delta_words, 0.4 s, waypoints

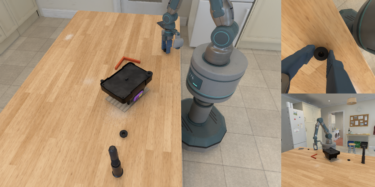R 197 835 1160, 4 100 -7, 48 -8 -87, 39. Base. Camera 858, 0 74 67, 100 0 0

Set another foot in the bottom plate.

R left 9 up 23 near 7 cw 1 close 4
